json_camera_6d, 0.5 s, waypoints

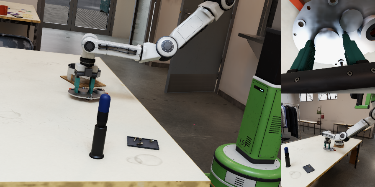R -262 -15 1795, -16 95 27, 91 4 42, 58. Base. Camera 553, 17 -95 -27
{"arm": {"position": [-0.262, -0.015, 1.795], "rotation": [-0.384, -0.311, 0.869, 0.908, 0.040, 0.416], "gripper": 0.058}, "base": [0.000, 0.000, 0.000]}

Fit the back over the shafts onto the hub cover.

{"arm": {"position": [-0.262, -0.015, 1.795], "rotation": [-0.383, -0.312, 0.869, 0.908, 0.043, 0.416], "gripper": 0.018}, "base": [0.000, 0.000, 0.000]}
